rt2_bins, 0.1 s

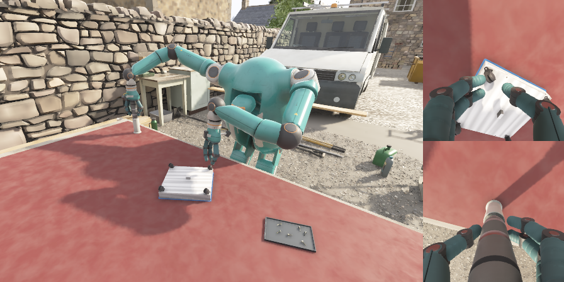R 323 -673 890, 0 0 -100, 34 -94 0, 36, tips 0 -26 144, 12 28 145, -12 27 146. L 408 1 842, 15 1 -99, 48 87 8, 24, tips 0 21 145, 12 -20 147, -12 -20 146. Base. Camera 1048 486 1312, -72 -55 -43, -61 79 2

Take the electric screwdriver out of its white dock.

0 128 128 127 128 128 128 255 128 128 128 128 126 127 128 126 128 128 128 128 128 128 128 206 128 128 128 128 128 128 128 128 128 128 128 128
